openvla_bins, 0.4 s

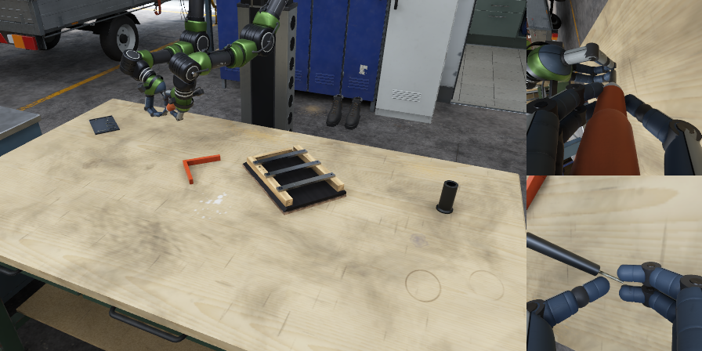R -384 -228 1646, 25 95 18, -91 16 38, 8, tips 0 -13 129, 12 12 131, -12 12 131. L -327 -242 1532, -48 12 87, 32 95 5, 19, tips 0 17 144, 12 -20 146, -12 -19 146. Base. Camera 764, 0 -85 -53

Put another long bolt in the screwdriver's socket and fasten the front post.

125 117 126 128 128 128 16 128 128 128 128 128 128 128 128 128 128 128 128 128 128 128 9 128 128 128 128 128 128 128 128 128 128 128 128
